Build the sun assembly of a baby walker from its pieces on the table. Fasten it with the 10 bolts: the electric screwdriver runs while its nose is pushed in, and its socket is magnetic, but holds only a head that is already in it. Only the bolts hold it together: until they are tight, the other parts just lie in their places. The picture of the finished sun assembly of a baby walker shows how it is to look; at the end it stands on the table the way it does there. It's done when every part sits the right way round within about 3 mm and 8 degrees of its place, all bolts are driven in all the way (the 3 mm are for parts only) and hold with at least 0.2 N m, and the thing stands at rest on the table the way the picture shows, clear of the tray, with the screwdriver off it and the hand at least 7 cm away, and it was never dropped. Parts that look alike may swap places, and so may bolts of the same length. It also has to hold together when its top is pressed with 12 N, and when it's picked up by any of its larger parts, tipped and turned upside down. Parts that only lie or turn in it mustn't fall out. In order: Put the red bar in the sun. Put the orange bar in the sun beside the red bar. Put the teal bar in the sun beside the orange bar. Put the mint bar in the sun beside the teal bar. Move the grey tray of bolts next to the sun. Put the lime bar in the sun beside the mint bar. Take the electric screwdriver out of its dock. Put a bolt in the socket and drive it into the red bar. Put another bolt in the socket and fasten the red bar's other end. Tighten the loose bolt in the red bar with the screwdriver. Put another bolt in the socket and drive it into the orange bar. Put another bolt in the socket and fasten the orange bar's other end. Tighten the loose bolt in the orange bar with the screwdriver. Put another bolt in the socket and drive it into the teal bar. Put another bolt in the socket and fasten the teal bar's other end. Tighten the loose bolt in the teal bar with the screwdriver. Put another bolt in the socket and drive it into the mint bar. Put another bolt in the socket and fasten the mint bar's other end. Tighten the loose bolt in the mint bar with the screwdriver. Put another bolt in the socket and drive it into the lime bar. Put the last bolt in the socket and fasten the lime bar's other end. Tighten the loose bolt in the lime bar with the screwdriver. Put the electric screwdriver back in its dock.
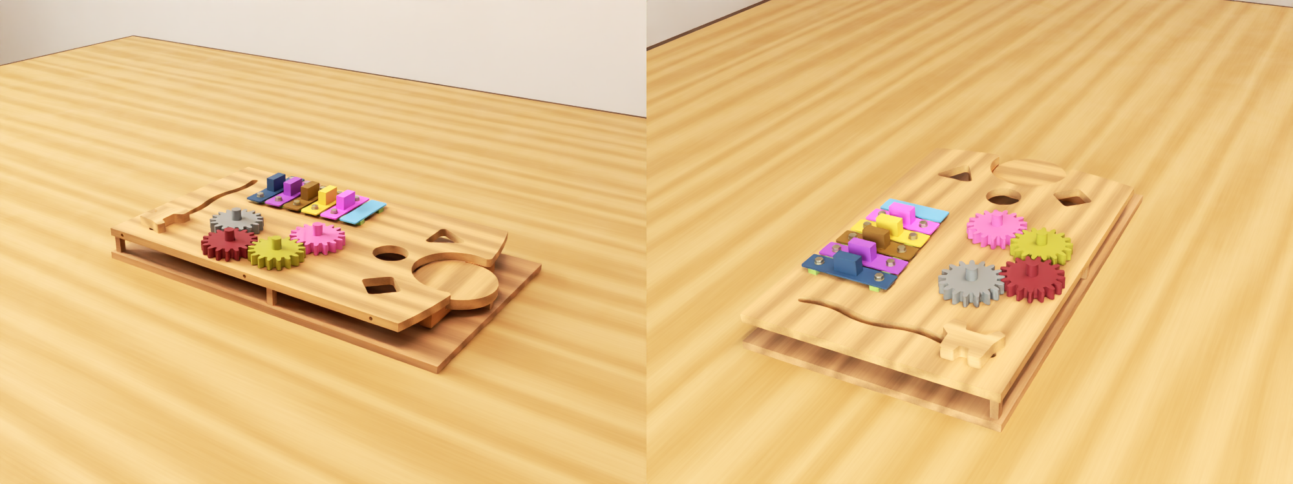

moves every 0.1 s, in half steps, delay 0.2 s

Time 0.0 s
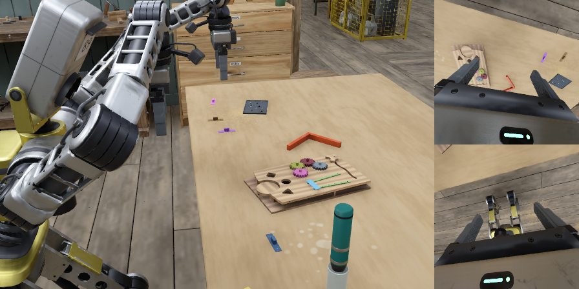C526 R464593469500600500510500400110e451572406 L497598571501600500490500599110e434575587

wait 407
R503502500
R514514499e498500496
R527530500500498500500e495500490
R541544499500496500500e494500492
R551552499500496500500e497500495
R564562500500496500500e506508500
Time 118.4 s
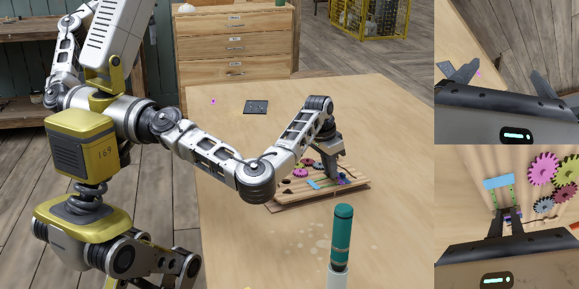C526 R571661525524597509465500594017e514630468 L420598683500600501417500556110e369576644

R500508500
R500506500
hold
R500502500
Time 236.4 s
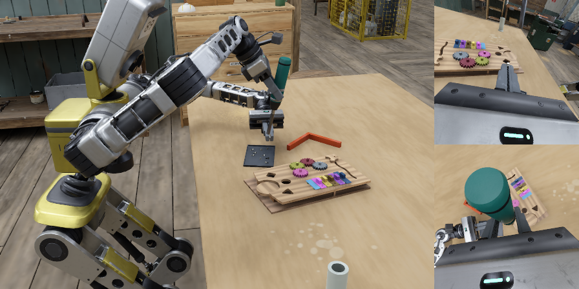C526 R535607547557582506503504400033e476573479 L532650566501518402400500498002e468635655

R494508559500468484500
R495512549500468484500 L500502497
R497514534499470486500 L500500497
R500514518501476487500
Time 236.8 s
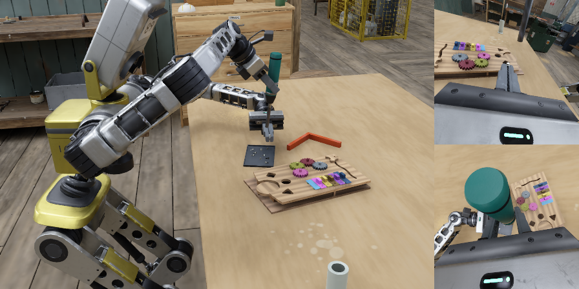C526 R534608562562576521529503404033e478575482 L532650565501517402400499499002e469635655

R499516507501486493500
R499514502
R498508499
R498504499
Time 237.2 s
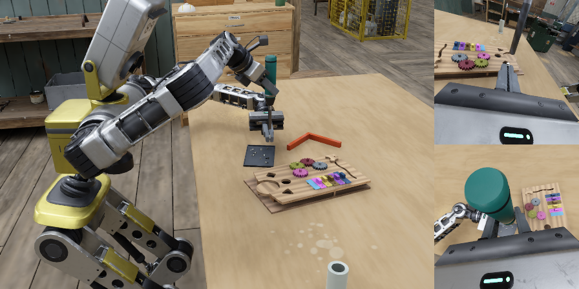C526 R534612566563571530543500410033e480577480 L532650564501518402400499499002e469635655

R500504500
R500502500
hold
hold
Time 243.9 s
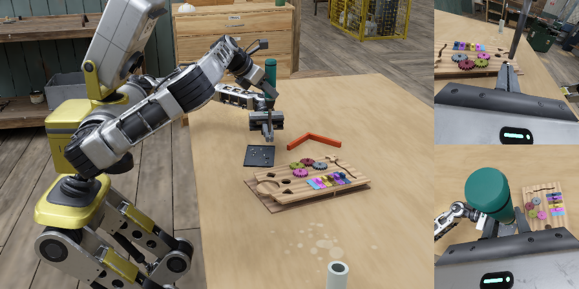C526 R534614566563571530543500410033e480578480 L532650565501518402400499499002e469635655

R500508500
hold
R500500500
hold
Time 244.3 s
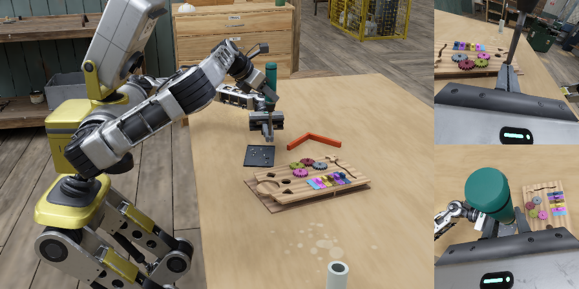C526 R534616566563571530543500410033e480579480 L532650565501518402400499499002e469635655

hold
hold
R500500500
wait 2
R500500500
R500502500
hold
R499502502
hold
R500502500
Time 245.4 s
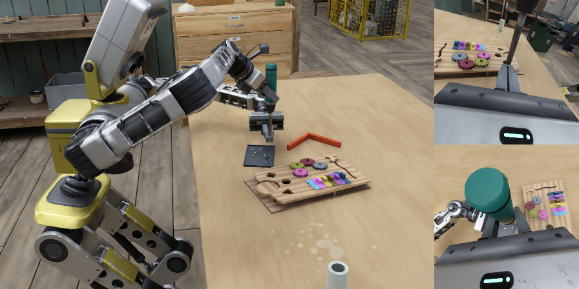C526 R534617566563571530543500410033e481579480 L532651565501518402400499499002e469635655

R500504500
R500508500
R500512500
R500514500
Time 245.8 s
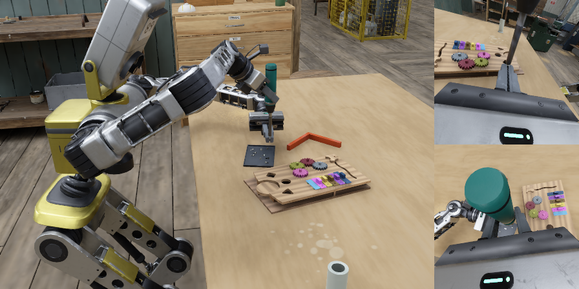C526 R534617566564571530543500410033e481579480 L532651565501518402400499499002e469635655

R500512500
hold
R502504501
R502500501
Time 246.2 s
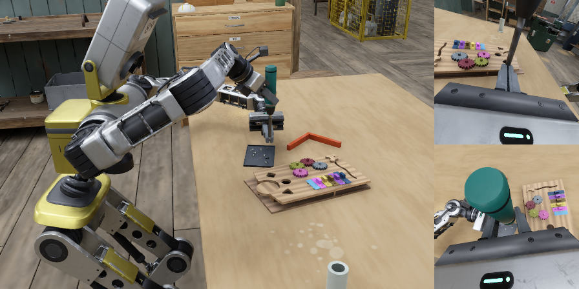C526 R534619566564571530543500410033e481580480 L532651565501519402400499499001e469635655

R499498502
R499496502
R499496502
hold
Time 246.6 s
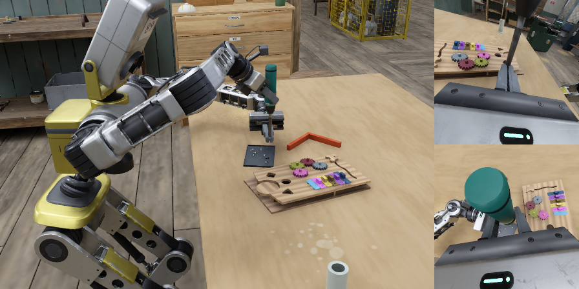C526 R534618566564571530543500410033e481579480 L532650565501518402400499499002e469635655

hold
R500502500
hold
hold
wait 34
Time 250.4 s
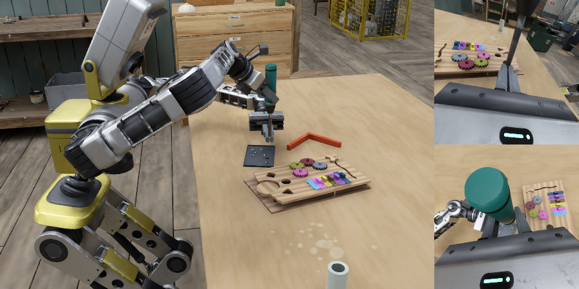C526 R534617566564571530543500410033e481579480 L532650565501518402400499499002e469635655

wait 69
L500498500498500499514
hold
L498498499500500500500
hold
hold
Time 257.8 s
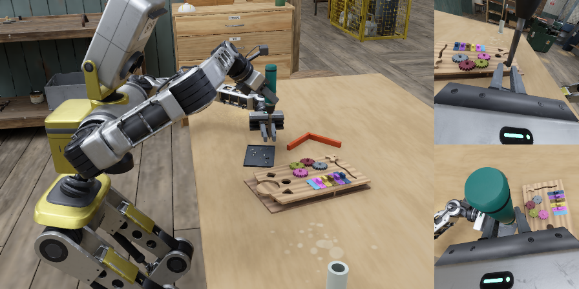C526 R534618566563571530543500410033e481579480 L532650565501517402400500499016e469635655

hold
R500490500
R500480500
R504470495500502500500 L501500508
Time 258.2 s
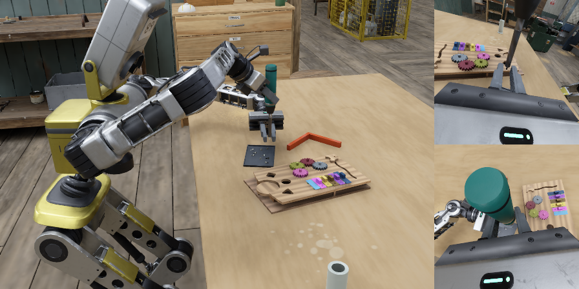C526 R534617566563571530543500410033e481579480 L532650564501518402400500499016e469635655

R513466488500504500500 L499498523503500500500e493486508
R528468474501506498500 L499498528513500498500
R543478460501506498500 L499502523525502498500
R553490451500506500500 L497508519534502498500
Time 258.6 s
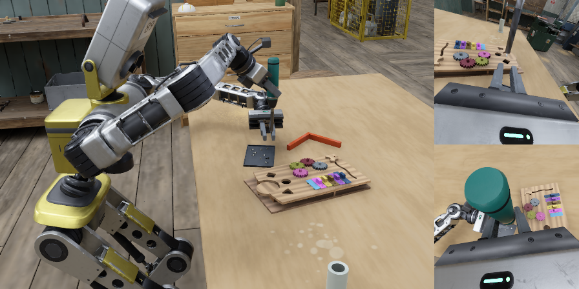C526 R537611563564571529540500409033e480577479 L532650568502522402400501498016e467632656

R558498449500506500500 L497510521535500496500
R558502449 L497510524535502496500
R558506449500504500500 L496510526537502498500
R559510448500504500500 L496512526537502498500
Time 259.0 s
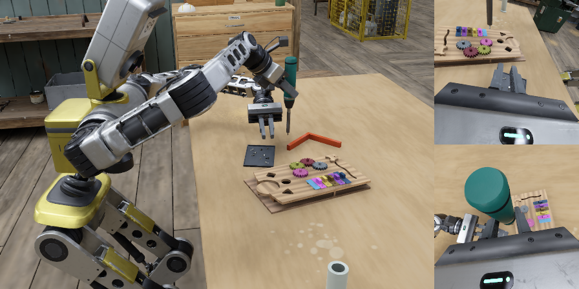C526 R550610553565571526537500407033e481581475 L531652573501546411400503500016e467626657

R558512449498504499500 L495512527537502498500
R558514449500504497500 L495514524535502499493
R556516451501504498500 L496516526535502499500
R556518451500506500500 L496516526535502496500
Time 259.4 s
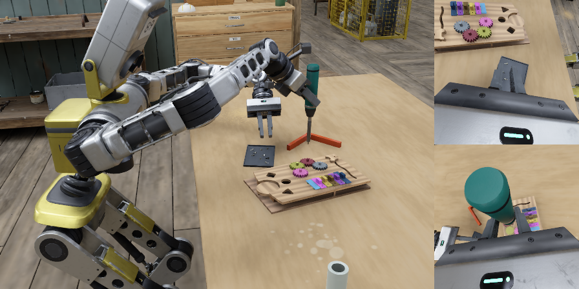C526 R563613541566571524534500406033e483586472 L530655579501568427400504502011e468621657

R555522452 L496516526535504496500
R551526457500504500500 L495516524535504499500
R550526458501506498500 L496518523537502500500e515478489
R542526465 L496518523535502499500
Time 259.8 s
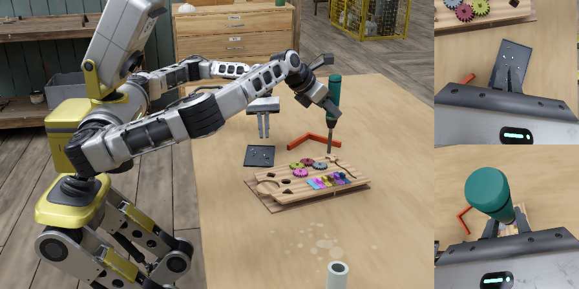C526 R575619531566572522531500405033e486592471 L529658585501585448400504506007e471618656

R533528468500504500500 L496518520535504499500
R524530476500506500500 L496518520535504499500
R512528486 L497516519535504499500
R504524493 L498514517537504498500
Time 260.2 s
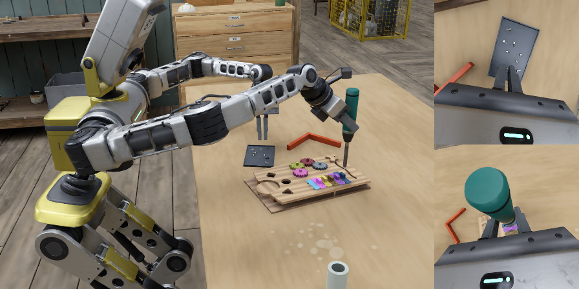C526 R583626524567571520527500404033e488596472 L528663589500596473400503509007e475614653

R503518497500502500500 L498516511537504500500
R500512500 L498516509527502500500
R499508502 L499518504514500499500
L499514502
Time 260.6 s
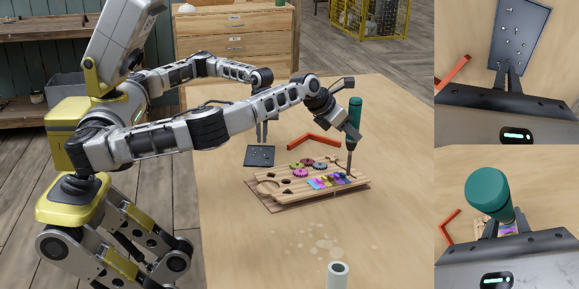C526 R584630523568571519526500404033e488598471 L528666592500600498401501512007e480612648

R500500500 L500510500
R500500500
R499502502 L499504502
hold
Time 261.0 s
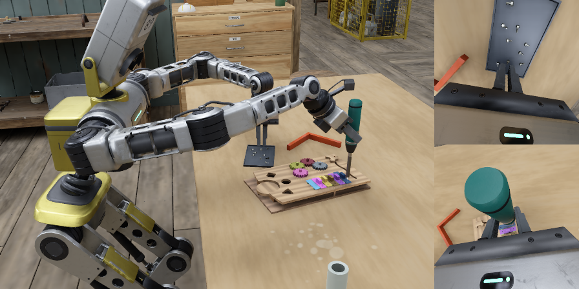C526 R584631523568571519526500404033e488598471 L528668593501600500401501512007e480613647

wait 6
R500498500
hold
hold
hold
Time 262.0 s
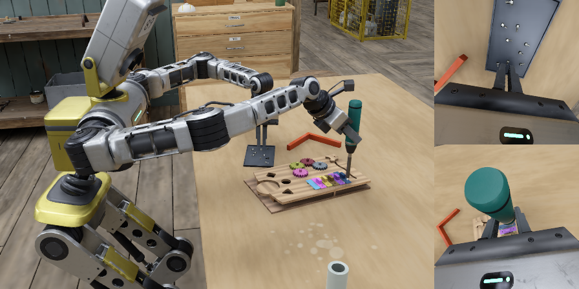C526 R584632523568571519526500404033e488598471 L528669593501600500401501512007e480613647

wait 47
L500502500
R500500500 L500506500500502500500
L499510502500504500500
R500502500 L499510502
L499508502
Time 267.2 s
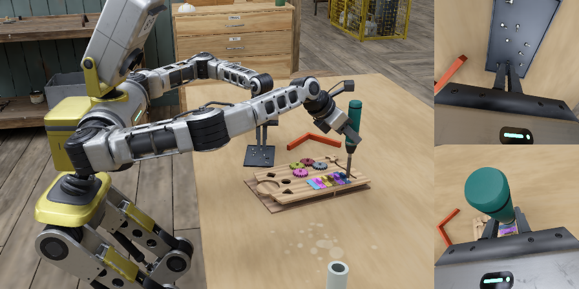C526 R584632523568571519526500404033e488599471 L528670593500600500401500513007e480614647

R498500499 L500506500
R498500499 L500506500
R500500500 L500504500
L500502500
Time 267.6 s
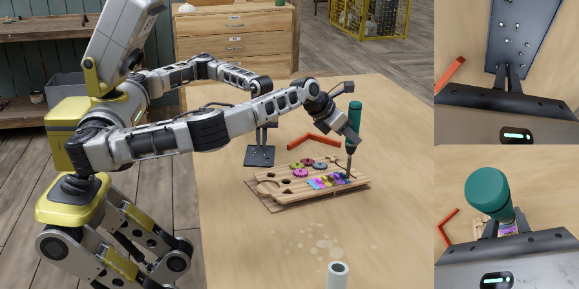C526 R584633523568571519526500403033e488599471 L528672593500600500401501513007e480614648

L500502500
R497498500 L500504500
R500500500
R500500500 L500500500500500500493
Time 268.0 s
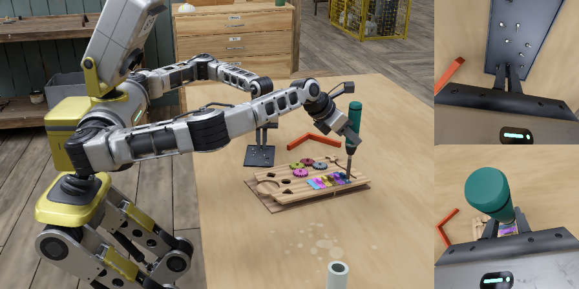C526 R584633523568571519526500403033e488599471 L528672593501600500401501513007e480615647

R499502502
hold
R500500500
hold
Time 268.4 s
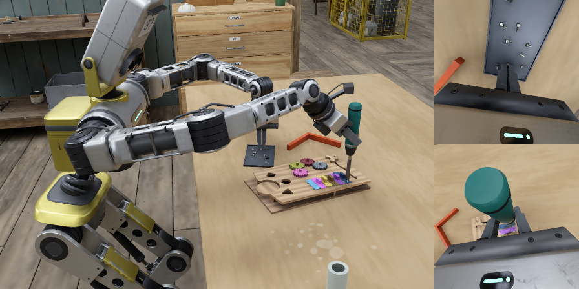C526 R584634523568571519526500404033e488599471 L528672593500600500401500513002e480615647

R499498502
hold
hold
R498498499
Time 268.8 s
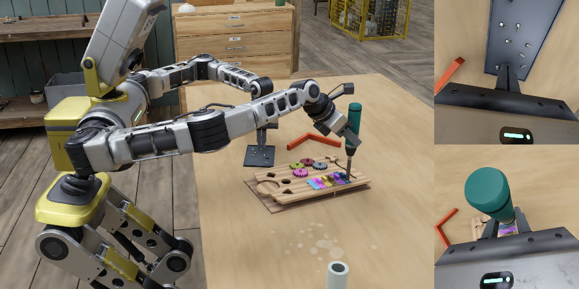C526 R584634523568571518526500403033e488599471 L528672593500600500401500513002e480615647

R500500497
R501500498
R502500501
hold
R499500502
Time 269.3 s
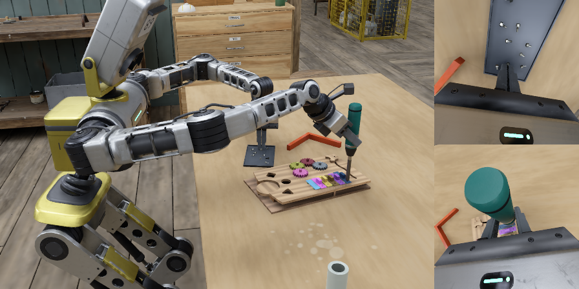C526 R584634523568571519526500403033e489599471 L528672593501600500401501513002e480615647

R497500500
R497500497
R500500497
hold
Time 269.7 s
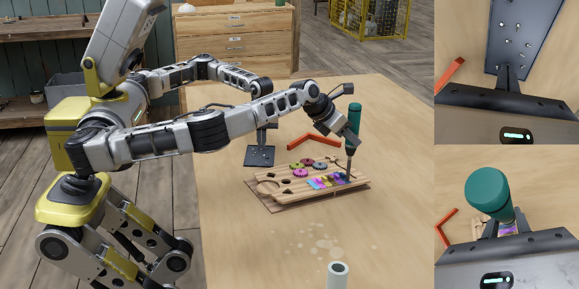C526 R584634523568571519526500404033e488599471 L528672593501600500401501513002e480615647

R502502501
R500500503
hold
hold
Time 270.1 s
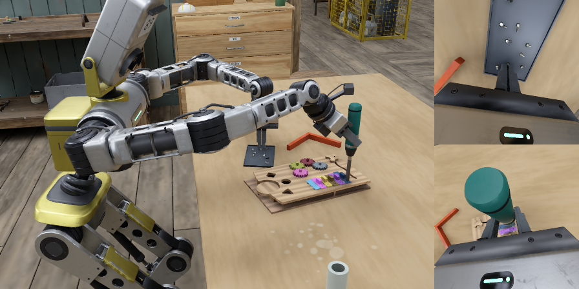C526 R584634523568571519526500403033e488599471 L528672593501600500401501513002e480615647

R500502500
hold
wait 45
R500502500 L501492498498500499500
R500506500 L501476496497498497500
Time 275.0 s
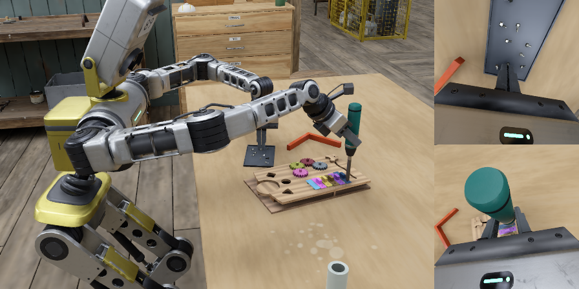C526 R584634523568571519526500403033e488599471 L528672593501600500401501513002e480615647

R500508500 L509466489491492495500
R500508500 L523464480481484491500
R500508500 L540466466475478489500
R500508500 L560466449472478489500
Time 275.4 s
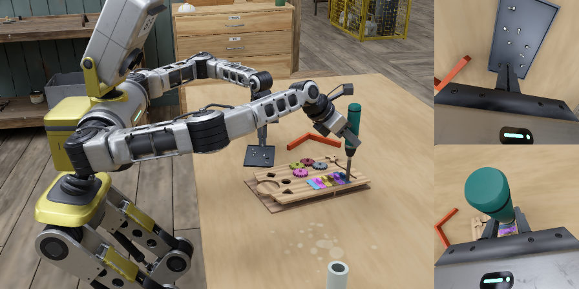C526 R584634523568571519526500404033e488600471 L532665589506599490400507504002e479613648

L574470437472480489500
R500510500 L584478435474480490500
L586484435474480490500
L586486432474482493500
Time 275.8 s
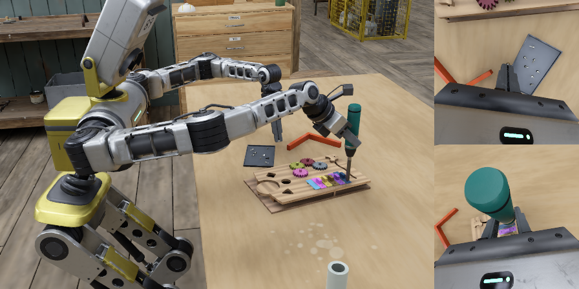C526 R584634523568571519526500404033e488600470 L546659578515595474401513489002e485614642

L588488430474482493500
L590492427474482493500
L590494427474482493500
L592496429471482493500
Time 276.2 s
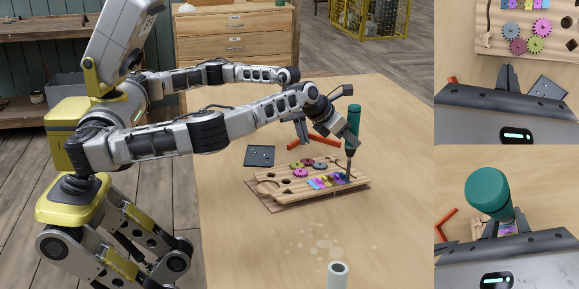C526 R584634523568571519526500403033e488600470 L568656561525586457405513471002e494616628

L585504433470482495500
L574510440467482495500
R502506501 L558518452467484495500
R502504501 L542526467467484498500
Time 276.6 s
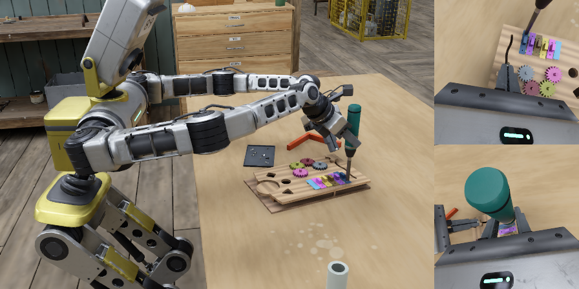C526 R584634523568571519526500404033e488600470 L583656548533575443410508458002e499621609

R500500500 L524528481474486499500
R500498500 L511526494
L503518500
L500510500
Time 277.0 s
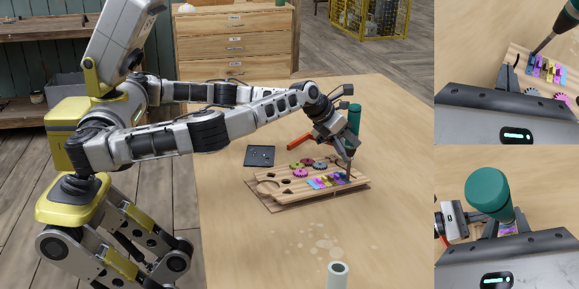C526 R584634523568571519526500404033e488600471 L589662544539564434414500449002e500627605

L500508500
L500506500
L498504499
hold
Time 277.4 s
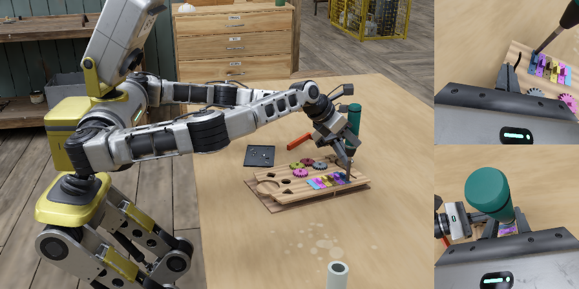C526 R584634523568571519526500404033e488600471 L589663544539564434414501449002e499628604

L500502500
hold
hold
hold
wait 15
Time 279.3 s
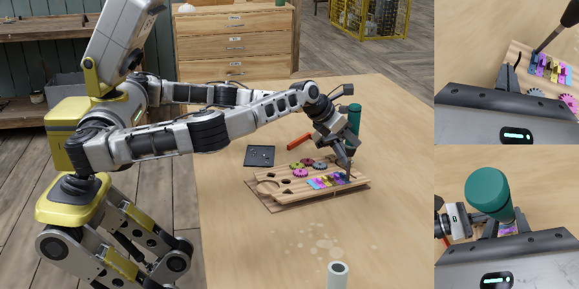C526 R584634523568571519526500404033e488600471 L589664544539564434414501449002e499628604

hold
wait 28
R500500500500496500500 L500502500
R500500500500494500500 L501504498
R500500500500492500500 L501506498
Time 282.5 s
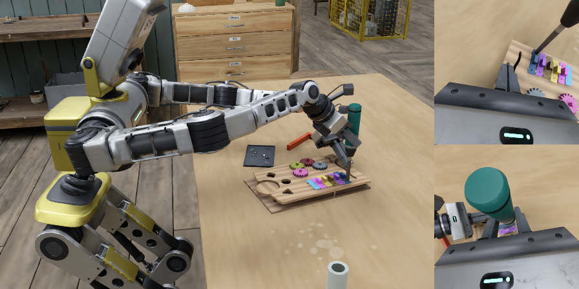C526 R584634523568571519527500404033e488600470 L589664544539564434414501449002e499628604

R500500500500492500500 L498506499
hold
R500498500
R502496501
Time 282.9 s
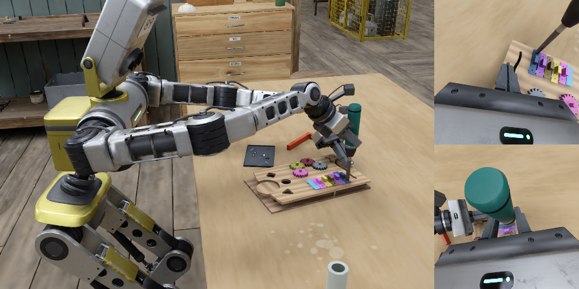C526 R584634523567571523532500405033e488601470 L589664543540564434414501449002e499628604

R502492501
R500488500
R500480500
R497472500
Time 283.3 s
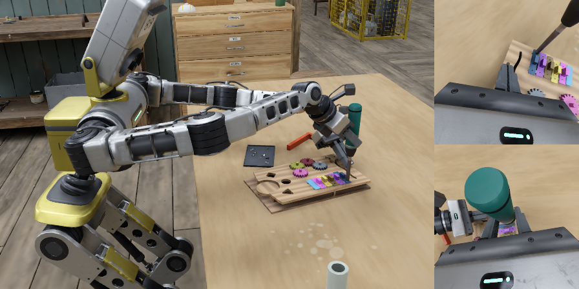C526 R584633523567571523532500405033e488600470 L589664543540564434414501449002e499628604

R495466503500498500500
R484458512500496500500
R470452525500496500500
R452452540500496500500 L498490499499502502500
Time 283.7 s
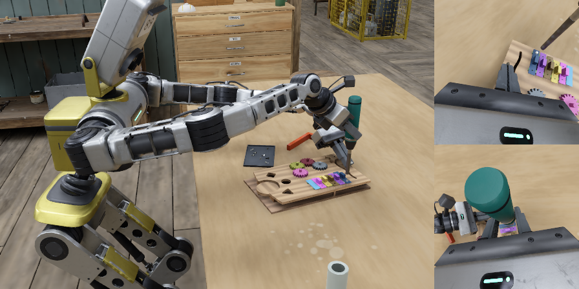C526 R583626524566571524533500406033e488597470 L589664543540564434414501449002e499628604

R438452552500496500500 L494470500497504500500
R430456558 L478444507490512496500
R430458561501496498500 L455436521483520495500
R430464561 L434444536479522497500
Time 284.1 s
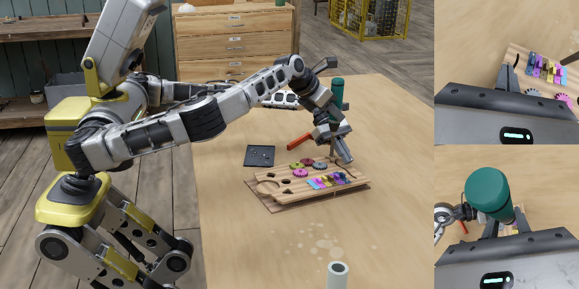C526 R570616535566571525536500407033e485589469 L587658544537561430412500453002e499627608

R429468557500496500500 L418456542479522497500
R427470559 L408468547480522496500e453522602
R426472560500496500500 L406478550483520495500
R426478560 L404486552481518497500
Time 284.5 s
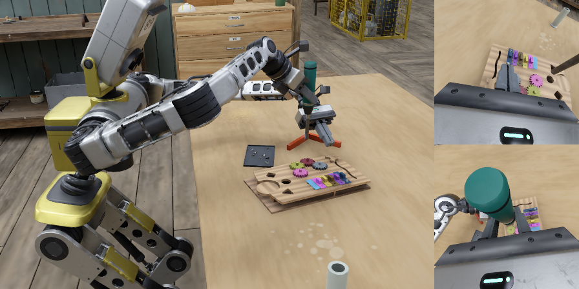C526 R552609550565571527538500408033e482582472 L568647554526548416405497469002e491631629

R430486556500496500500 L401492552481520497500
R438494552500496500500 L401496549480520496500
R448502545500496500500 L404500543478520494500
R464514532500496500500e495490514 L410508530478520494500
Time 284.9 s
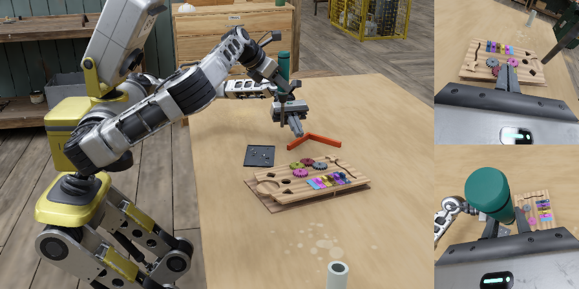C526 R539606561565571529541500409033e480577477 L549646563517536408402496481002e477637647

R480526520500496500500 L422514514477522493500
R492524509 L449516498478518494500
R496518502 L475514486484514497500
R498510499 L491510486491508498500
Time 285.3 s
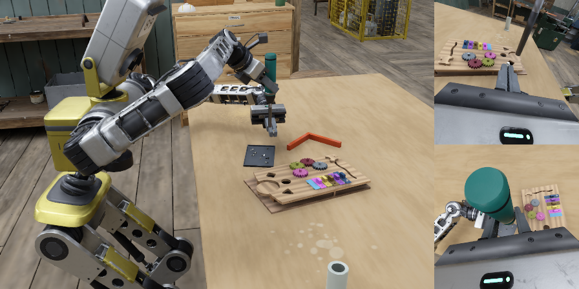C526 R533611566564571530543500410033e480576479 L533648567504521402400499495002e466642653

R500506500 L498504490
R500502500 L500502494
R500502500 L501502496
hold
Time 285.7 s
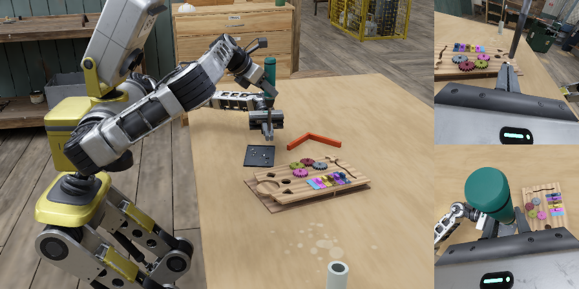C526 R533613566564571530543500410033e480577479 L532649565501517401400500499002e467645651

L500502500
hold
hold
hold
